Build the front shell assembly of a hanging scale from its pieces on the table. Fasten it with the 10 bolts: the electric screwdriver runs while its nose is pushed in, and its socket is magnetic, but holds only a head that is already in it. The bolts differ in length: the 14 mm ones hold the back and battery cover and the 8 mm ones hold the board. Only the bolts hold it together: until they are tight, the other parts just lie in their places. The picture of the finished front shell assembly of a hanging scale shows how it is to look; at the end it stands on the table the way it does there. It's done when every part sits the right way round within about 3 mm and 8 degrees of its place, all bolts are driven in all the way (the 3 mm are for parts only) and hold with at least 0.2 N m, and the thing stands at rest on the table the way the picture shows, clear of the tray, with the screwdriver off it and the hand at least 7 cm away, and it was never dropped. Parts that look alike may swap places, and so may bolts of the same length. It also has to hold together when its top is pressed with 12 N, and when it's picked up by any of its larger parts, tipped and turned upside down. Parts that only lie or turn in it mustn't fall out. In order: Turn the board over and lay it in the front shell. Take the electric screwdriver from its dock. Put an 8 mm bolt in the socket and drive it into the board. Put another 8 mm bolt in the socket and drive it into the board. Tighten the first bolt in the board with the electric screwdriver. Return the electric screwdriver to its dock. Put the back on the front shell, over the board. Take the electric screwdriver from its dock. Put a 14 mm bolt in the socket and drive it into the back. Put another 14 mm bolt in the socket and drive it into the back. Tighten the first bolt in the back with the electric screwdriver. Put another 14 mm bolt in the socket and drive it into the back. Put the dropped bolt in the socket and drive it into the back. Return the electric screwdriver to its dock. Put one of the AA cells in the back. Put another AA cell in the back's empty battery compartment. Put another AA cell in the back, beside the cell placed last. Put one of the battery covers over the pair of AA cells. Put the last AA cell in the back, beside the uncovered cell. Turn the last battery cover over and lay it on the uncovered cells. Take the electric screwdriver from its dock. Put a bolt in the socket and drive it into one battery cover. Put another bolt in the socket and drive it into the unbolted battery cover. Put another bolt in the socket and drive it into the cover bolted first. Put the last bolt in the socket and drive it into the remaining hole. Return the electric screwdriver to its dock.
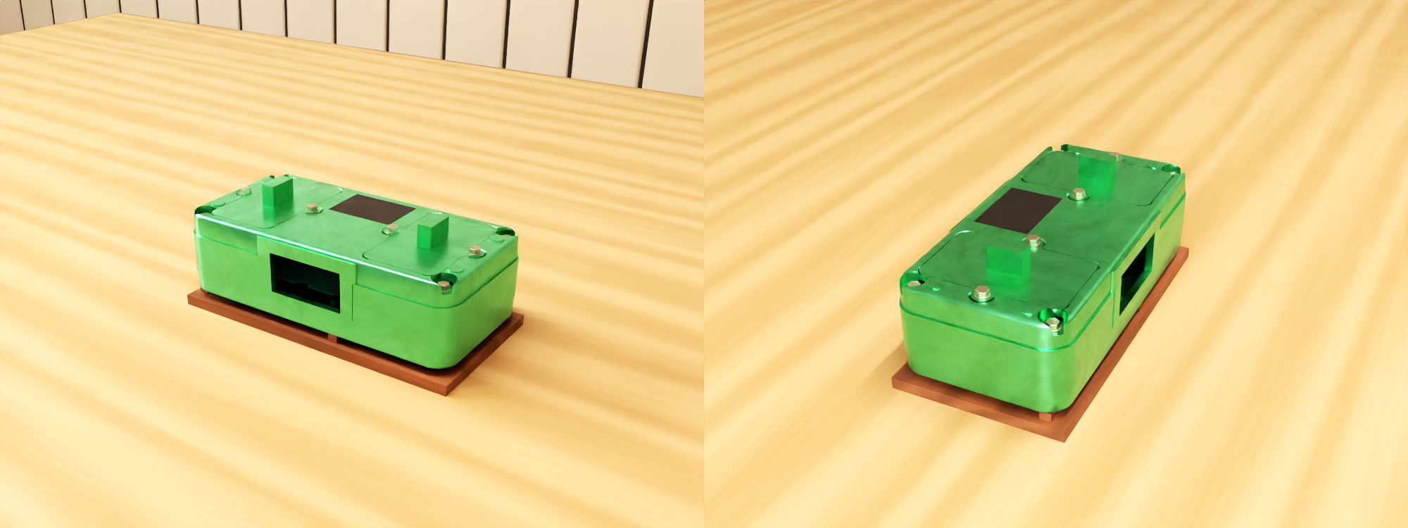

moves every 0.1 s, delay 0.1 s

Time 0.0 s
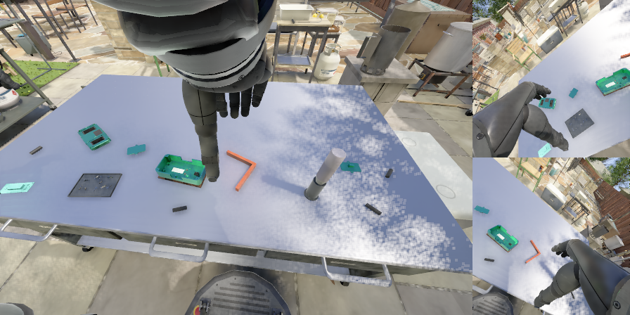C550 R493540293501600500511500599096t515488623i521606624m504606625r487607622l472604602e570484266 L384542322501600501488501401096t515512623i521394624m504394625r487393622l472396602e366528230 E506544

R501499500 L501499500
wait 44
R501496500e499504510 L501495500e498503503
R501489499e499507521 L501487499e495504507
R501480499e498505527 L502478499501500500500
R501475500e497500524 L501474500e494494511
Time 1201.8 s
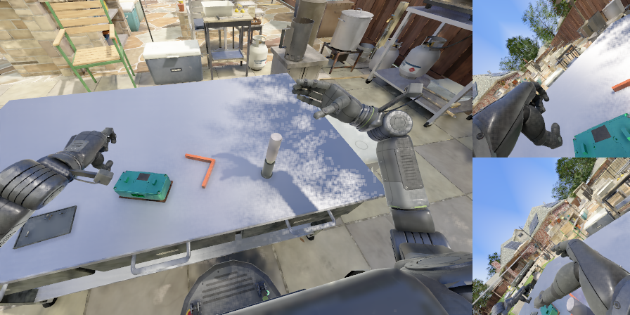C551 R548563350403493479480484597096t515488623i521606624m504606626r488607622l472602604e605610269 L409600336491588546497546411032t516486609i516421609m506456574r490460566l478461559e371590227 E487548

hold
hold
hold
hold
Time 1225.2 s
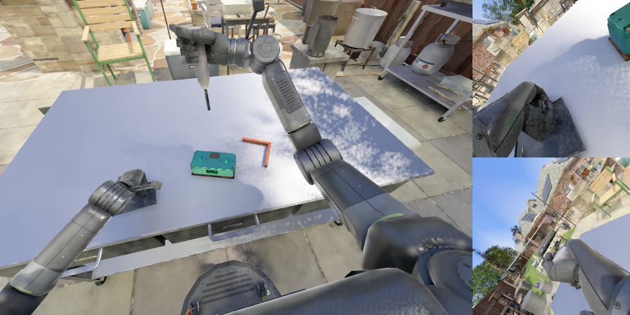C551 R464536363418491443443497582000t537565602i519534574m505533574r491528571l479527569e553588317 L417647332496599513530514406000t517460607i519447608m506457574r490460566l479461560e388610232 E487548

L500501498492500498500m500500497r500500497
L501501498494500498500i500501500m500501500r500500499l500500499
Lt500499500i500500501m500500502r500500502l499500502
Lt500501500i500499500
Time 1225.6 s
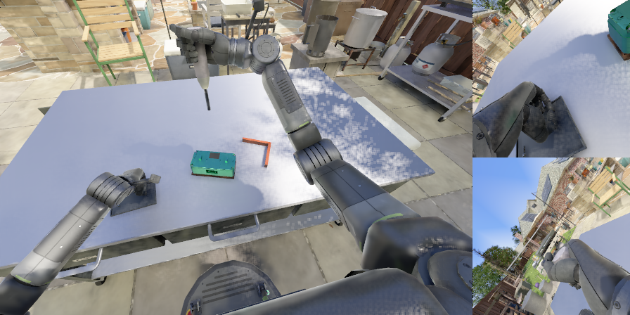C551 R464536363418491443443497582000t537565602i519534574m505533574r492528571l479527569e553588317 L417647331500600503530503405000t517461606i519447607m506457571r490460563l479461557e388609236 E487548

L500502498499500500500t500502500i500498500
Lt500503500i500497500
Li500496501
Li499496501
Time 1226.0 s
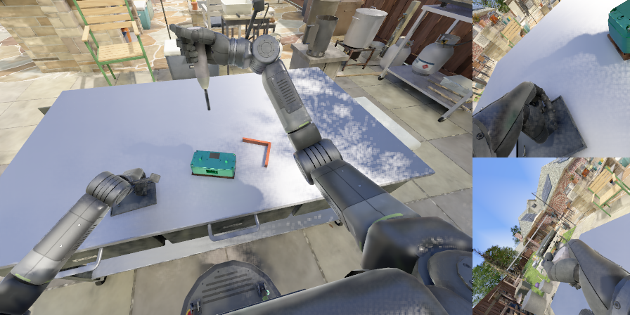C551 R464536363418491443443497582000t537565602i519534574m505533574r492528571l479527569e553588317 L417647331500600502530502405000t517462606i519447607m506457573r490460565l478461559e388609236 E487548

Rt497509494 L501501499i499495502
Lt500495500i499502502m500500501r500500501l501500501
Li500502502
Li500503501
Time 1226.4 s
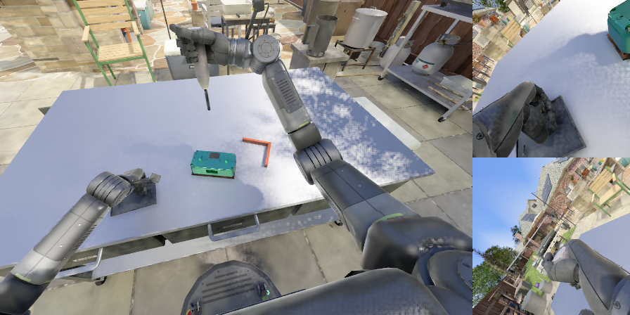C551 R464536363418491443443497582000t537565602i519534574m505533574r492528571l479527569e553588317 L417647331500600502530502405000t517461606i519446607m506457573r490460565l479461559e388609236 E487548

Lt501500499i500499500
Lt501498498i500501499m500500499r500500499l500500498
Lm500500497r500500497
Rr498513476 Ll500500497
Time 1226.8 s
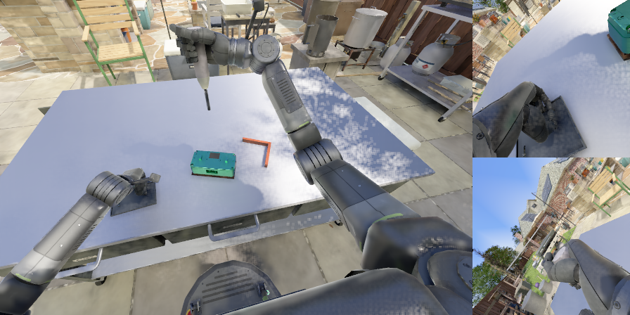C551 R464536363418491443443497582000t537565602i519534574m505533574r492528571l479527569e553588317 L417647331500600502530502405000t518461606i519447607m506457574r490460566l479461559e388609236 E487548

Lm500500497r500500497
L500500498m500500497r500499497l501499498
L500499498l500499498
L500497498m500499498
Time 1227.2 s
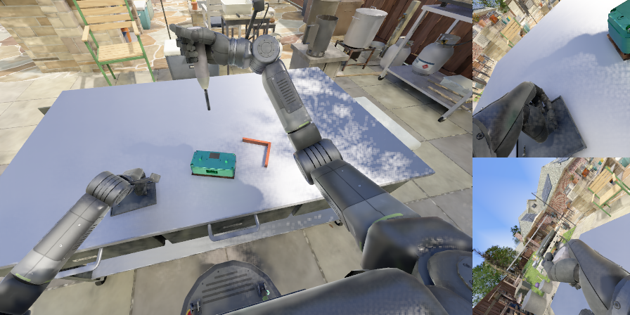C551 R464536363418491443443497582000t537565602i519534574m505533574r491528571l479527569e553588317 L417647331500600502530502405000t518460606i519447607m507457569r490460561l479460556e388609236 E487548

Ri501511479 L500495499r500499499l500499499
L501494499
hold
hold
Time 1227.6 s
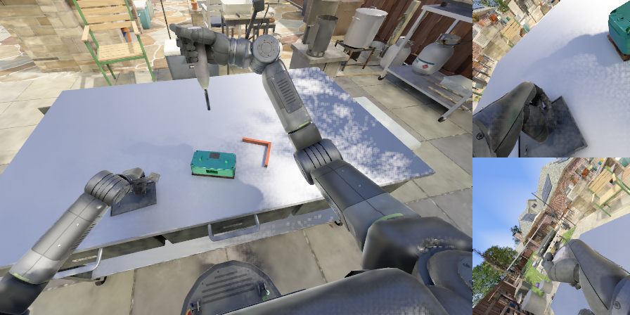C551 R464536363418491443443497582000t537565602i519534574m505533574r491528571l479527569e553588317 L417646331500600501530501405000t518460606i519447607m507456568r490459560l479459555e388609236 E487548

Li500502499
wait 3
L501495500t500499500i500501500
L501490500m500501501e496495504
L501486499t499500500r500500501l500501501
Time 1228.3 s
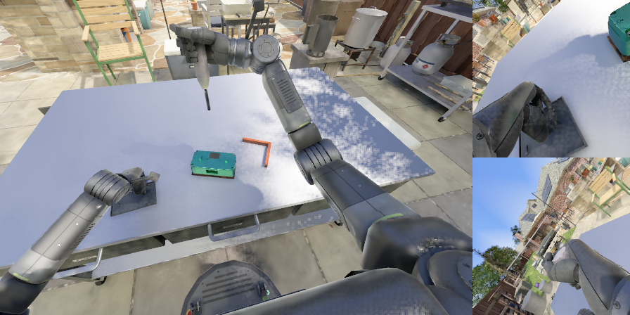C551 R464536363418491443443497582000t537565602i520534574m505533574r491528571l479527569e553588317 L417645331500600501530501405000t518460606i519447607m507456568r490459560l479459555e388609236 E487548

L500486499m500500502r500501502
L500489499l500501502
Ri500511479 Lm500500502r500500502
L501497499
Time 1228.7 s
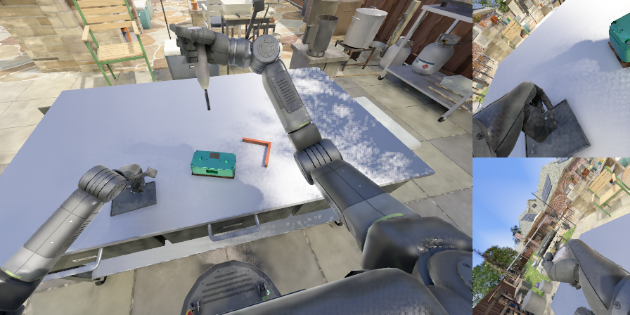C551 R464536363418491443443497582000t537565602i519534574m505533574r491528571l479527569e553588317 L417641331500600502530501405000t517460606i519447607m507456569r490459562l478460556e387607237 E487548

Lt501500500r500500501
Lm500500501l501500501
hold
Lr500500501
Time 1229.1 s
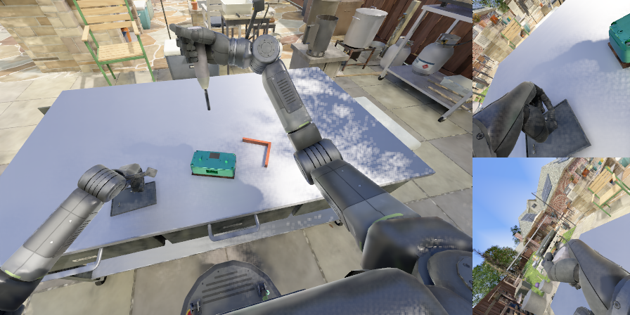C551 R464536363418491443443497582000t537565602i519534574m505533574r491528571l479527569e553588317 L417640331500600501530501405000t518461606i519447607m507457571r490459563l479461557e387607238 E487548

hold
Lm500500501
hold
Rr499513476 Li500500501
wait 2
Lt500499500i500500499
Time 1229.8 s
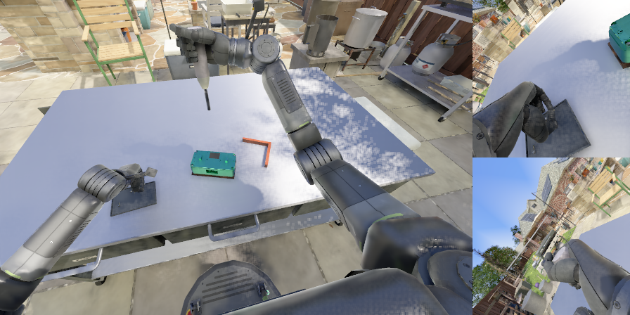C551 R464536363418491443443497582000t537565602i519534574m505533574r491528571l479527569e553588317 L417640331500600501530501405000t518461606i519447608m507457572r490459564l479461558e387607238 E487548

hold
Li500501499
hold
hold
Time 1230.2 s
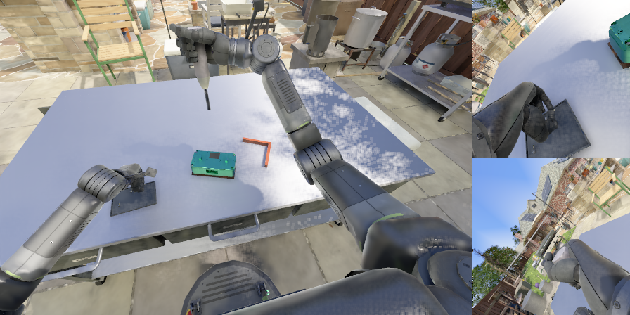C551 R464536363418491443443497582000t537565602i519534574m505533574r492528571l479527569e553588317 L417640331500600501530501405000t518460606i519447608m507457572r490459564l479461558e387607238 E487548

hold
hold
hold
hold
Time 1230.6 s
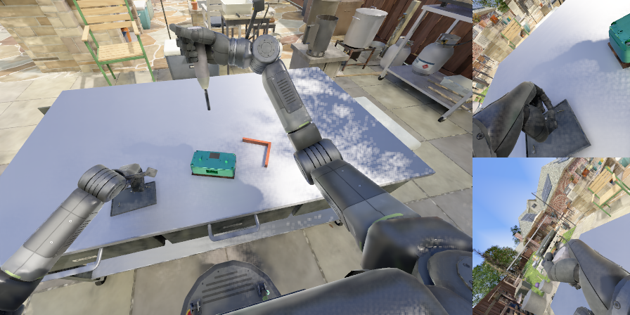C551 R464536363418491443443497582000t537565602i520534574m506533574r491528571l479527569e553588317 L417640331500600501530501405000t518460606i519447608m507457572r490459564l479461558e387607238 E487548

hold
Ri501511479
hold
hold
Rm499508477
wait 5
Rr498513476
hold
R499498498 L500495499
R496498498 L500490499
R489498496t496509494i500511479 L502483499500501502500
R482497494 L505480501500503505500
R473498491 L510479504500506510500
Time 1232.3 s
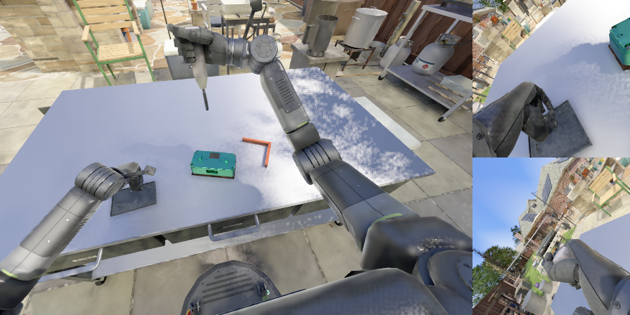C551 R462536363418491443443497582000t537565602i519534574m506533574r491528571l479527569e552588317 L417637331500600501530501405000t518460606i519447608m507457572r490459564l479461558e386606238 E487548

R466498489 L515482508500508516500
R461498488 L520484511500511521500
R459496489 L522485512500512523500
R459496489500501499500 L522485512500513524500
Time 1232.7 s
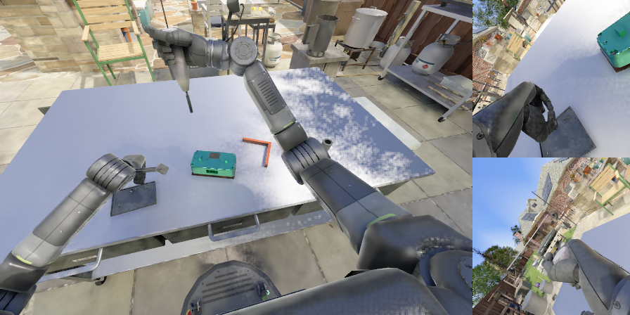C551 R449536359418491443443497582000t536565602i519534574m506533574r491528571l479527569e544587316 L422630334480598503519506402000t518460606i519447608m507457572r490459564l479461558e389605247 E487548

R460497490 L522486511500512524500
R460497488e478489499 L521485510500512523500
R460498487500500500500t497509495e482485501 L522485510500513523500
R468503486e492488502 L521485510500513523500
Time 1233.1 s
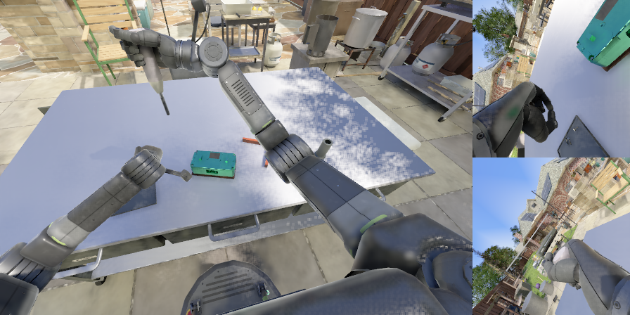C551 R432536355418491444444497582000t536565602i519534574m506533574r491528570l479527569e533584316 L429625338450586509499509400000t518460606i519447608m507457572r490459564l479461558e395603259 E487548

R480510486e501496501 L520485510500512524500
R495518486500501499500e513505501 L520485510501512524500
R508523487 L520485510500513524500
R515524489e522519497 L519486510500513523500
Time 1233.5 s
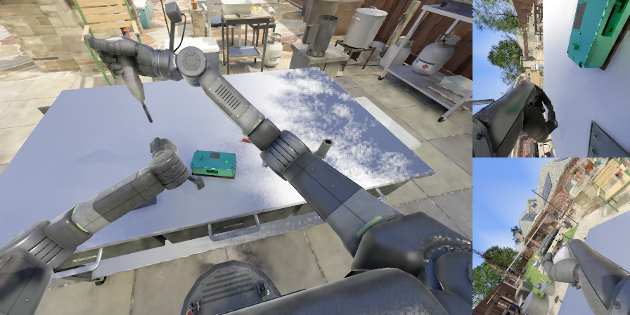C551 R422540350418490444444497583000t536565602i519534574m506533574r491528570l479527569e532582316 L436619343427566520479506402000t518460606i519447608m507457572r490459564l479461558e401600269 E487548

R517525490500500499500i501511480 L517487510500512522500
R515521492 L515489509500510519500
R511518494 L512490507500508516500e506489512
R506513495t498509494 L510492505500507512500
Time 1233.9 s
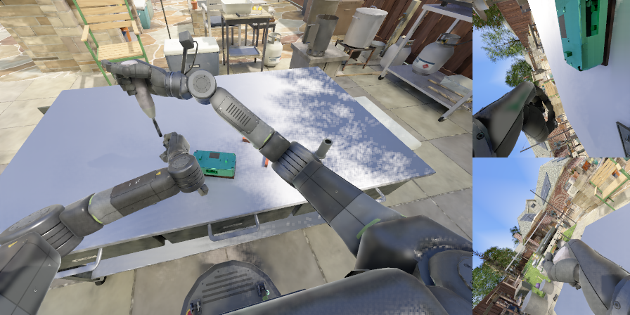C551 R427550346418490444444498583000t536565602i519534574m506533574r491528570l479527569e540590314 L442613347415541533463497407000t518460606i519447608m507457572r490459564l479461558e404596275 E487548

R503510497 L506494502501505508500
R501506497 L504497500
Rt497509494 L502498500500501501500
Rr499514477
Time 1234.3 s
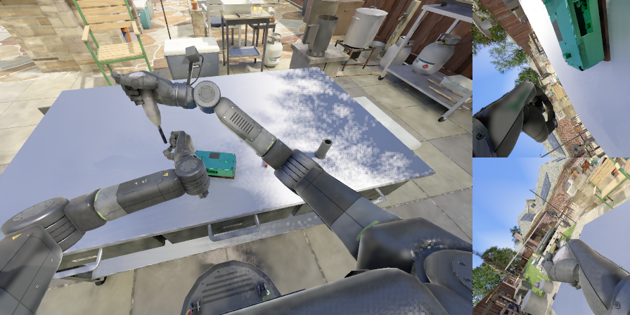C551 R429555345418490444444498583000t537565602i519534574m506533574r491528570l479527569e541594312 L445611349413530539457492410000t518460606i519447608m507457572r490459564l479461558e405593278 E487548

L501499499
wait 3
R501498499 E510498
E535492
E566484
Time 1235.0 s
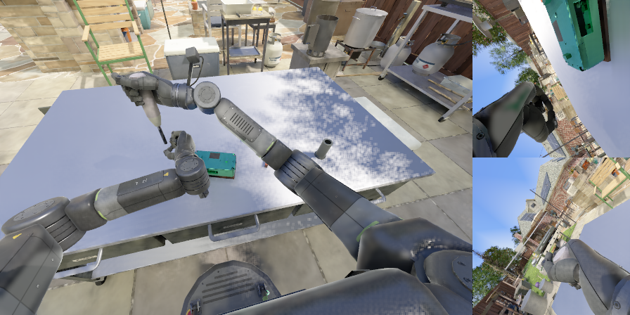C551 R430556346417490444444498583000t537565602i519534574m506533574r492528570l479527569e542594312 L446611350413530539456492410000t518460606i519447608m507457572r490459564l479461558e405593279 E488548

E589478
R501498499 E592478
E572483
hold
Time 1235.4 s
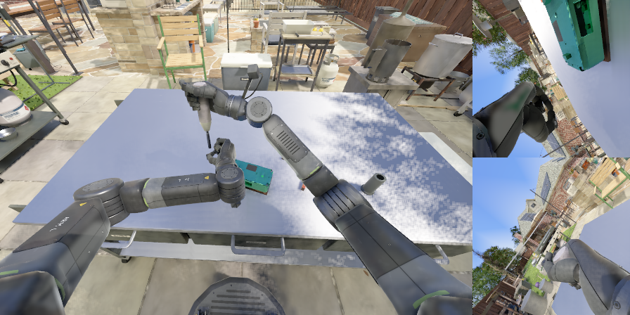C548 R462557359406490467468498595000t537565602i519534574m506533574r492528570l479527569e561596297 L478612359426531560435492425000t518460606i519447608m507457572r490459564l479461558e421595300 E503544

hold
Rr498514477
hold
hold
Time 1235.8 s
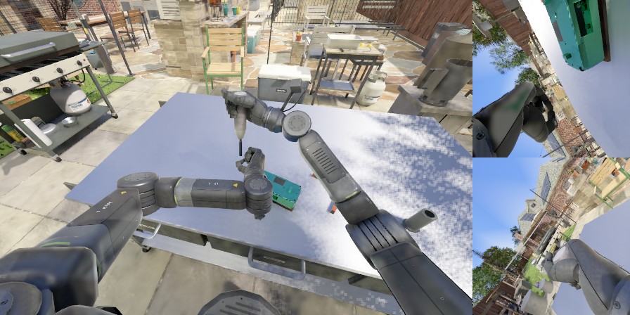C545 R487558363401490486486498599000t537565602i519534574m506533574r492528570l479527569e573596283 L504613360439531573422492438000t518460606i519447608m507457572r490459564l479461558e436596313 E514541

hold
hold
hold
hold
hold
Rm499509478
hold
Rl500512476
hold
Rt496509495
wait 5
Rt497509494
hold
hold
hold
hold
L500498499
L499496498
L498495498
L498495497
L499496498
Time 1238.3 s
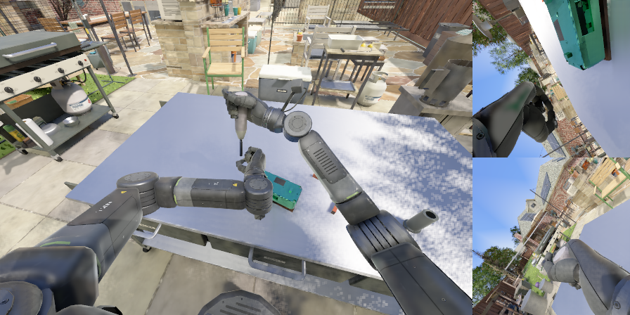C545 R488558363401490487487498599000t537565602i519534574m506533574r491528570l479527569e573596283 L504612359440531574421492439000t518460606i519447608m507457572r490459564l479461558e436595314 E514541

hold
Rm498509478
hold
hold
hold
hold
hold
hold
Rm499509478
hold
hold
hold
hold
hold
Rt498509494
hold
hold
Ri501511480m499509479
hold
hold
hold
hold
hold
hold
Rt497509495
hold
hold
Rt496509494
hold
hold
hold
hold
hold
hold
Rl500512477
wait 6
Rt497509495
Rm500509479
hold
hold
hold
hold
Rt497509494m499509479
hold
hold
Rl499511477
hold
hold
Rt497509494
hold
hold
Rm498509479l500512477
hold
hold
hold
hold
hold
Rm499509479l500512476
Lt500501500i500499500l500500501
Lt500503500i500496500m499500502r500500501
Lt500505500i499494500r500500502l500500502
